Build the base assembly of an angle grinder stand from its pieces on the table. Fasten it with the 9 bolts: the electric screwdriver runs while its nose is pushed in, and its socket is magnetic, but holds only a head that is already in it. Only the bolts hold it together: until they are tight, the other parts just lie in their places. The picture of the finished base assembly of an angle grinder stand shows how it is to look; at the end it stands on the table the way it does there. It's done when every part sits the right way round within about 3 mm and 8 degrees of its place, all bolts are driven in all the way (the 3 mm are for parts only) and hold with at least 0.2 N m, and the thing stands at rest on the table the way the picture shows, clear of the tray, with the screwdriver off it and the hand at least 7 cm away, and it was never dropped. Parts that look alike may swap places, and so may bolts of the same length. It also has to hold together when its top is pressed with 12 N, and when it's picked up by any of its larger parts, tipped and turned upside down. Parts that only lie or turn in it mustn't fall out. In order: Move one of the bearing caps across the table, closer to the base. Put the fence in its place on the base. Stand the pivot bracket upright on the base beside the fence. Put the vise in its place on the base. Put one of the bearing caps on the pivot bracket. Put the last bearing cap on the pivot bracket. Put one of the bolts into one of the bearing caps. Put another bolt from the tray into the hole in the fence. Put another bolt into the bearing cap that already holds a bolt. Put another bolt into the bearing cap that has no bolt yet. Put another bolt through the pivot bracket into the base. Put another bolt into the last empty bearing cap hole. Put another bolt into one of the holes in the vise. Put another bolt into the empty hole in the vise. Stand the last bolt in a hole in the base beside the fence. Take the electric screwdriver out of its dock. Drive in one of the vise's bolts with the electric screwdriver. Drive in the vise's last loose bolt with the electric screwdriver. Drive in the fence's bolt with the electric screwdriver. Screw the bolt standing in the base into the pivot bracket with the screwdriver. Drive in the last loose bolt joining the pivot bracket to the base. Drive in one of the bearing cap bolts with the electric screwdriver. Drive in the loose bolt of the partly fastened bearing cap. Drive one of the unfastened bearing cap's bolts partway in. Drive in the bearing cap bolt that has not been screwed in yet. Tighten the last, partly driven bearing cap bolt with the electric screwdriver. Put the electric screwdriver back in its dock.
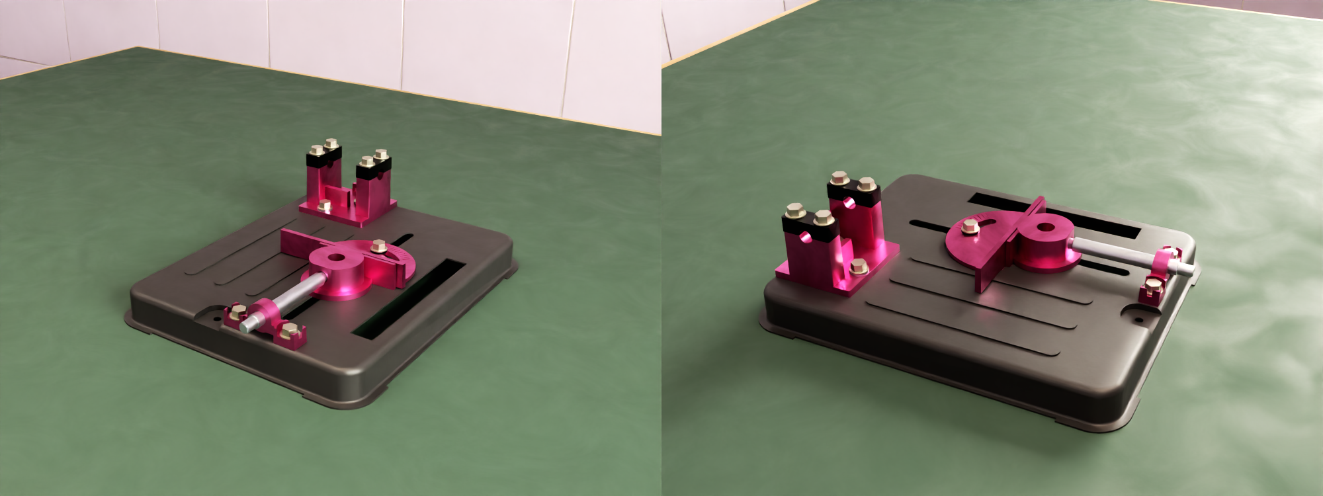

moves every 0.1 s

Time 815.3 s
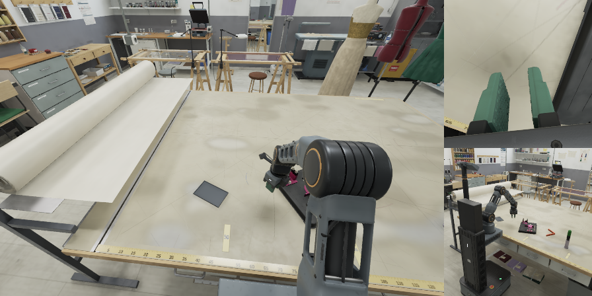C539 R555656370496600507578498562023e550553301

R503500500500501500500 B496500493
R508500499500502500500 B492500484
R514500498500503500500 B488500474
R517500498500503500500 B483501466
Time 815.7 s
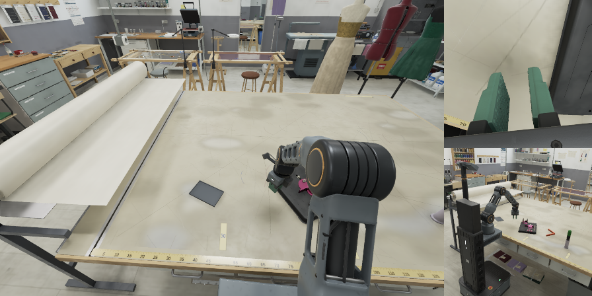C539 R559656370497600507580498560023e550553302

R518500498500504500500 B479501458
R518499497500504500500 B475501451
R516499497500504500500 B472501445
R515500497500503500500 B468502438
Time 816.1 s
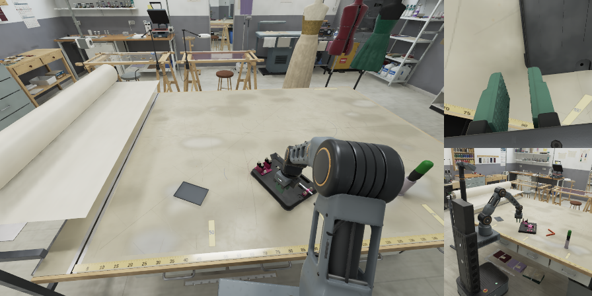C539 R566656369497600507584499555023e553553302

R515500497500503500500 B465502432
R515500497500503500500 B463503427
R513499497500503500500 B461503423
R511500497500502500500 B459503420
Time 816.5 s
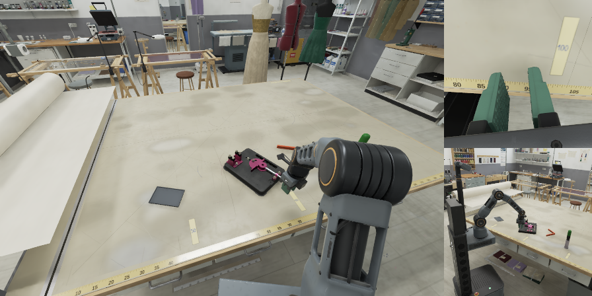C539 R572656368497600507586499552023e555553303

R507500498500502500500 B458503419
R506500498 B457503415
R506500499500501500500 B456504413
R505500498500501500500 B456504415
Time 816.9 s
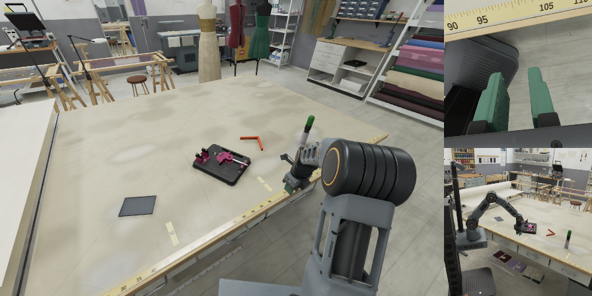C539 R575656367497600507587499550023e556553303

B456504416
R498500500 B458503419
R495500502500499500500 B459503421
R494500502 B461503424
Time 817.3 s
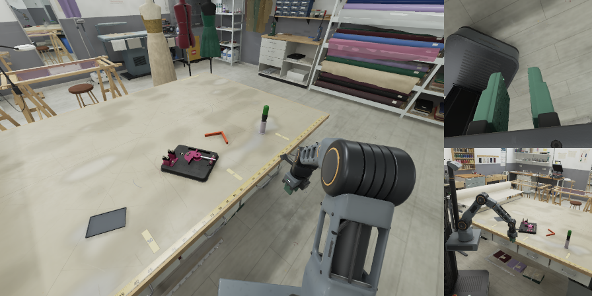C539 R574656367497600507586499550023e556553302

R494500501500499500500 B463503427
R493500501500498500500 B466503433
R490500502 B468502439
R488499503500498500500 B472502447
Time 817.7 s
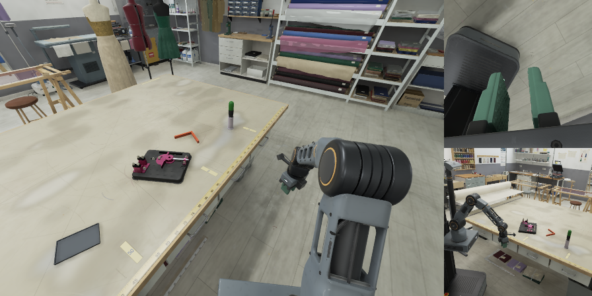C539 R571656368497600507586499552023e556553300

R485500504500497500500 B475502453
R486500503500496500500 B479502458
R485500502500496500500 B483501468
R483500503500496500500 B488501476
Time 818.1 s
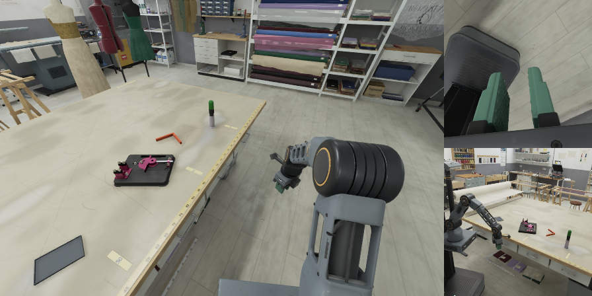C539 R564656369496600507582499557023e554553301

R482500503500497500500 B492501483
R483500503500497500500
R484500503500496500500 B503501496
R486500502 B511501498
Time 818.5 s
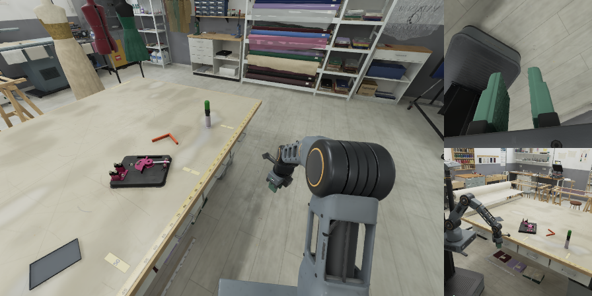C539 R558655370496600507579499561023e551553301

R491501502500498500500 B521501497
B531501495
R501501501500500500500 B540500493
R504500501 B548500493
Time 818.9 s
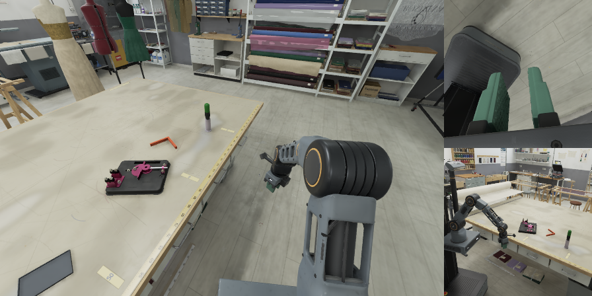C539 R556656370496600507579499561023e550553299

R503500500 B556500494
R500501501 B561500496
B566499495
B570499495
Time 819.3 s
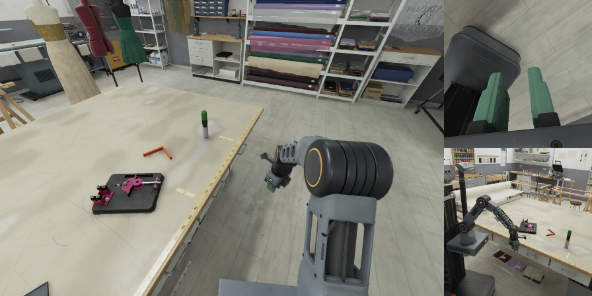C539 R557656370496600507579499561023e550553298

B572499496
R499499500 B573499498
R498500500 B570499499
R498499500500499500500 B568499499
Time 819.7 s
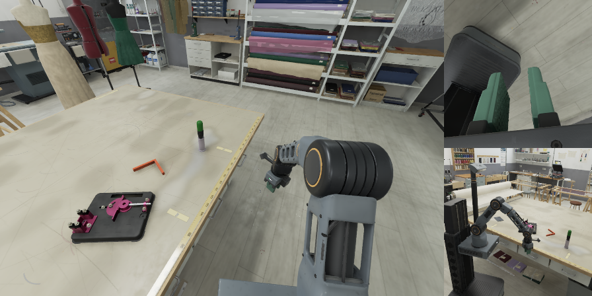C539 R556656370496600507579499561023e550553298

R499500500 B565499500
R499500500 B561499500
B554499501
R498499499 B546499502
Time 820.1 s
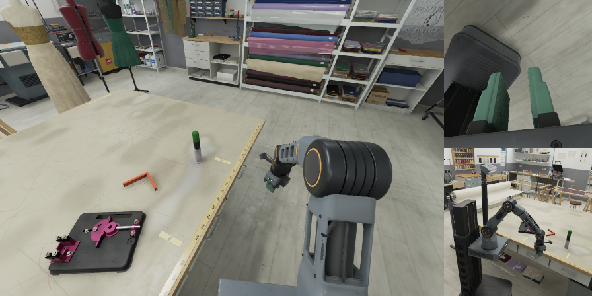C539 R556656370496600507578499562023e550553301

B537499502
R498499499 B529499502
B519499502
B509499503
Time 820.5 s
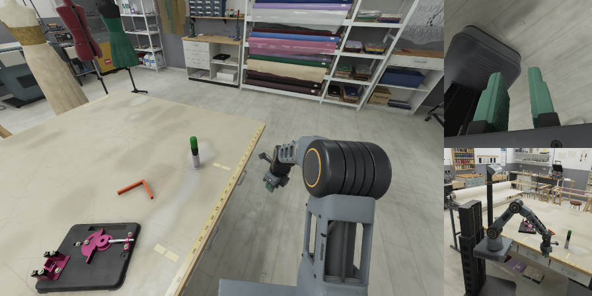C539 R555656370496600506578499562023e550553300

hold
hold
R501500500
R502500500
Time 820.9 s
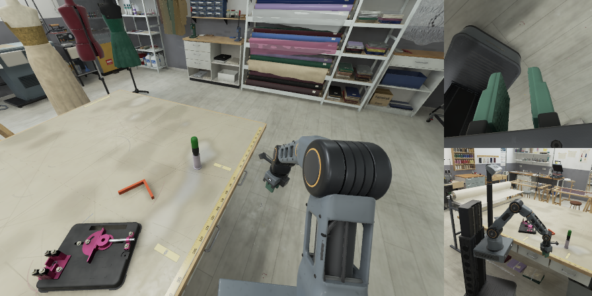C539 R555656370496600507578499562023e550553301

R502500500
hold
R501500500
hold
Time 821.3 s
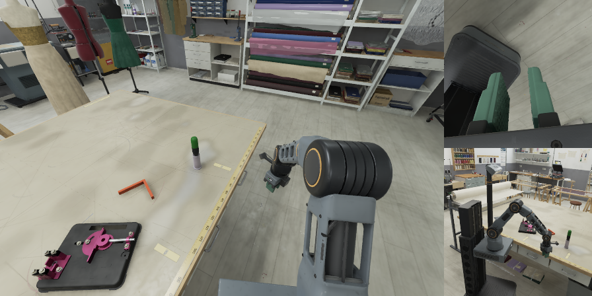C539 R556656370496600507578499562023e550553301

hold
hold
B500500500
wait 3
R499500500 B501500504
R495500500500499500500 B503500512
R489500501500497500500 B505500522
